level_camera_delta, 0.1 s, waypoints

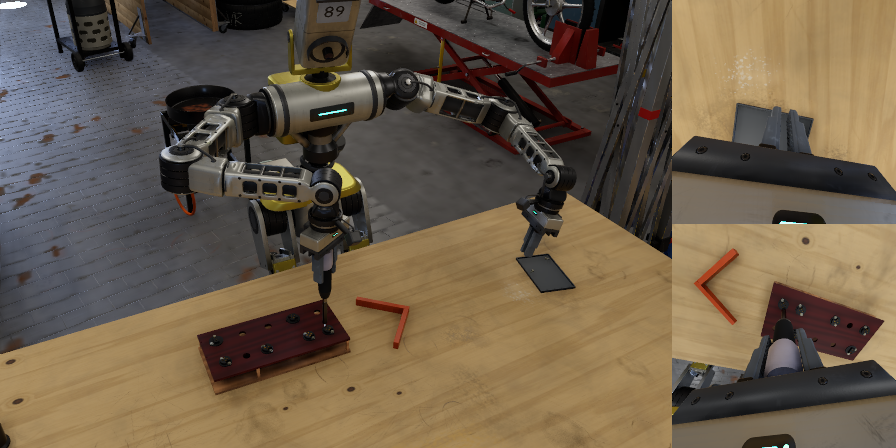R -21 828 1077, -2 100 1, -58 0 -82, 34. L 499 959 1342, -24 96 -11, -19 6 98, 10. Base. Camera 1794, 0 55 84, 100 0 0

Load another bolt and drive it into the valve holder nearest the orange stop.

R500491500500498500490 L576515545509506476500 B500500500
